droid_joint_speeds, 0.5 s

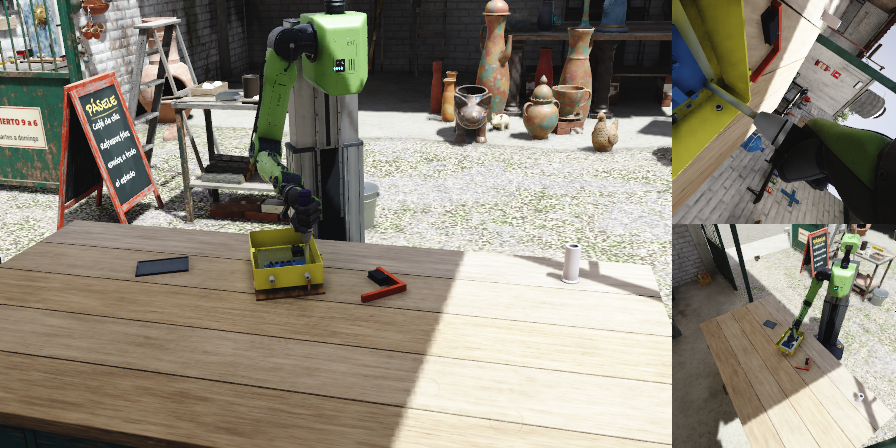R joints 1 17 90 -9 -75, 604 -318 952, 77 -63 -7, 63 77 -9, 0, tips 36 65 102, 19 34 73, 5 33 72, -9 30 67. Torso joints 793. Base. Camera 2179 -751 1590, -88 30 -37, 33 94 -3

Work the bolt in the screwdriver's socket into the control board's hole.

[-0.06, 0.04, -0.02, 0.20, 0.05, 1.00, 0.001, 0.003, -0.001, 0.002, 0.000, 0.000, 0.000, 0.000, 0.000, 0.000, 0.000, 0.000, 0.000, 0.000, 0.000, 0.002]
